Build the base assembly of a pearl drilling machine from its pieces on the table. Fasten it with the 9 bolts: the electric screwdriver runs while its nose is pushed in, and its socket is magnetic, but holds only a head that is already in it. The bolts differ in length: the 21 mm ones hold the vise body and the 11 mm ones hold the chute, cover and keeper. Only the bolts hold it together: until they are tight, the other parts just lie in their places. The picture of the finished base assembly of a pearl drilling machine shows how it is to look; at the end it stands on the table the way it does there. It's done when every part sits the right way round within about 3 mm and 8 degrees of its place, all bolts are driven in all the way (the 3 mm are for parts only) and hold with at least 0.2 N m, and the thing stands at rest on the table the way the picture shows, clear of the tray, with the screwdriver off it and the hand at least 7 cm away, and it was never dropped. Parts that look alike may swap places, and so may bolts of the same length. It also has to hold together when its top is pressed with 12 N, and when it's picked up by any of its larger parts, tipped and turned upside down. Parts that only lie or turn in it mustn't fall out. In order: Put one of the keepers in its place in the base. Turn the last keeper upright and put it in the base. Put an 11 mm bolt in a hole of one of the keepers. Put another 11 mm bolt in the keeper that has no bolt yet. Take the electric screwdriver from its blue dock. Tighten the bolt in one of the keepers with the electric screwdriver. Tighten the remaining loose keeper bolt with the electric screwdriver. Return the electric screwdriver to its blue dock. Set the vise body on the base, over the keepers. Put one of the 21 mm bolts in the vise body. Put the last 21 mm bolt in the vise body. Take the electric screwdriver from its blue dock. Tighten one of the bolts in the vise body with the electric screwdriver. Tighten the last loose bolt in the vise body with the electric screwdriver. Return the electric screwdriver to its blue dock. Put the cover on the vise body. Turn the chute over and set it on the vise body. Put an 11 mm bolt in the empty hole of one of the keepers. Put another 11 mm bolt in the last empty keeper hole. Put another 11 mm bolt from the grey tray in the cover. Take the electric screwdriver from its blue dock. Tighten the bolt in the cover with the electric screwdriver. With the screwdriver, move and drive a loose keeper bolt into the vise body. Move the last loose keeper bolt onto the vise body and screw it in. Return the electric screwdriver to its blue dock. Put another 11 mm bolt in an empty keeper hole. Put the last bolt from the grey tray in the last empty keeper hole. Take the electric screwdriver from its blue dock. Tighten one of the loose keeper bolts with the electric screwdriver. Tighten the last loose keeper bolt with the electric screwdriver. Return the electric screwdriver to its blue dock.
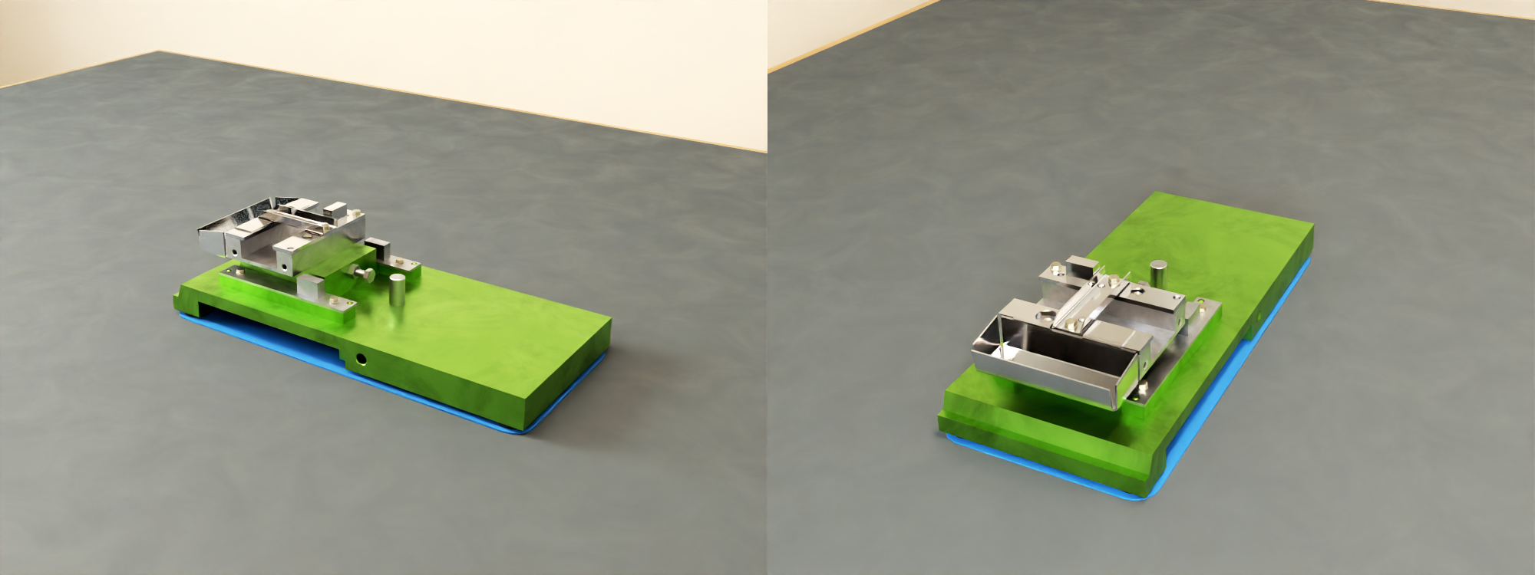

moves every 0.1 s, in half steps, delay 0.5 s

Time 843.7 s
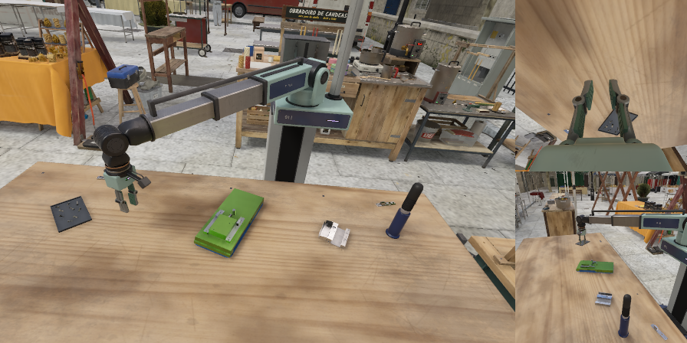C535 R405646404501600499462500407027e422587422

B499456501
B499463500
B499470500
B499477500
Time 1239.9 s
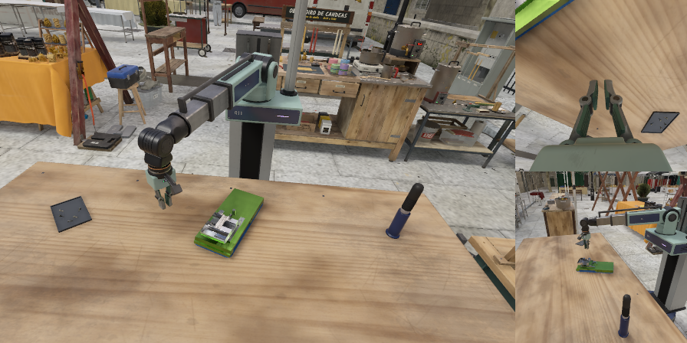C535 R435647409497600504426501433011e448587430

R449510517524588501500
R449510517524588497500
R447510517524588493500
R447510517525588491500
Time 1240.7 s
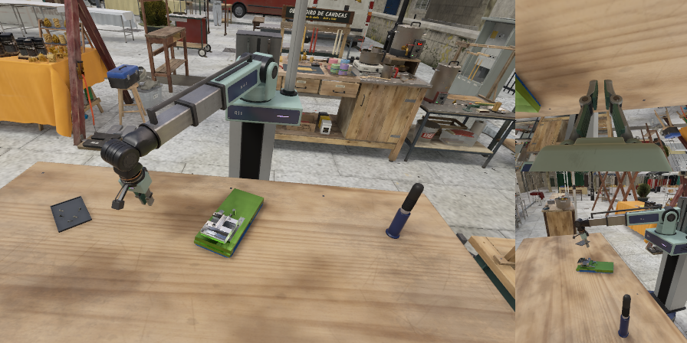C535 R418651415507595530403500523011e428593419

R447512515513588479500
R445512513511588479500
R445510513509588479500
R443510511505588476500
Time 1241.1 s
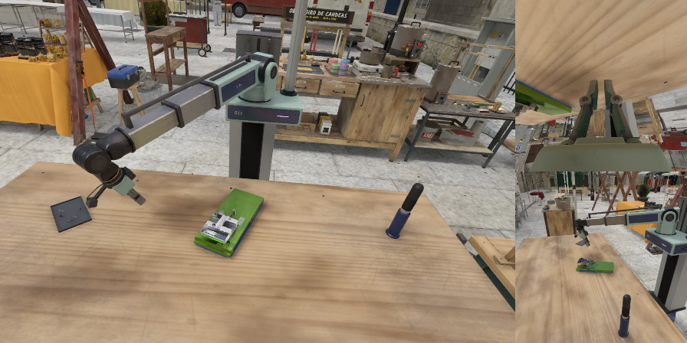C535 R409652417529590533425500566011e410597418

R443512511503588476500
R441512513499588476500
R439512512497588476500
R437510512493588476500
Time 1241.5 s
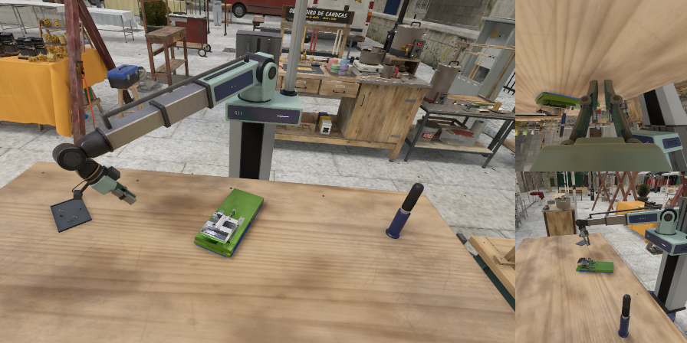C535 R401654419551583520464500593011e390602425

R433512512491588477500
R431512514489588479500
R427510516487588481500
R425510518483588481500
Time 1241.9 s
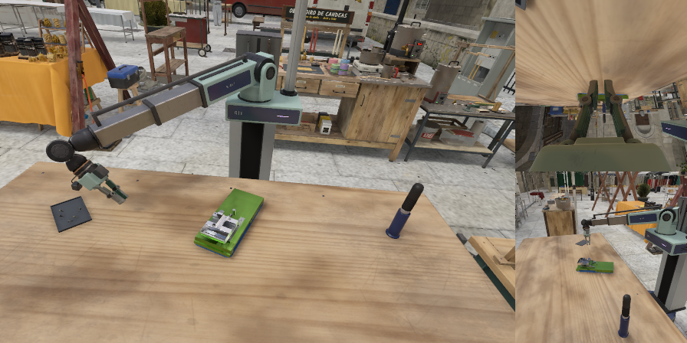C535 R391656421565576493511500599011e375608439

R421510517481586483500
R417510517481584487500
R419512517483578491500
R423512517484568493500
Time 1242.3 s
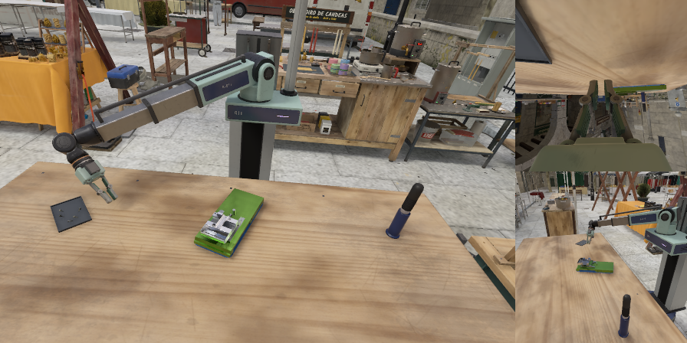C535 R381658424562566458556499583011e366614458

R429512518486558495500
R439508516488546497500
R449504515490536499500
R467502510494524500500
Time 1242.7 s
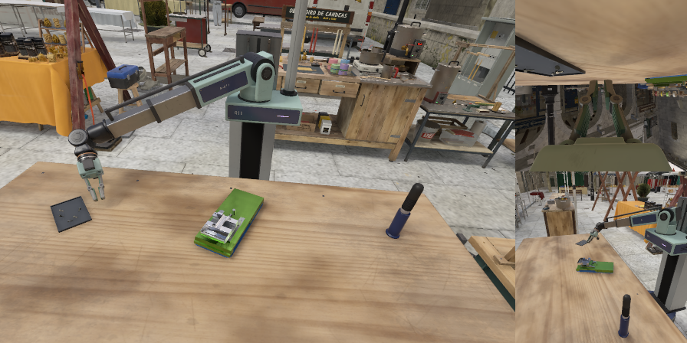C535 R368660427541556428588499548011e366620477

R482502507
hold
hold
hold
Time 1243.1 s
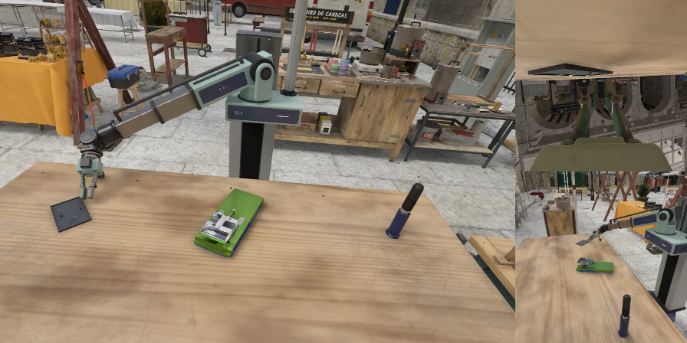C535 R357661430517549415598498519011e369625487

hold
hold
hold
hold
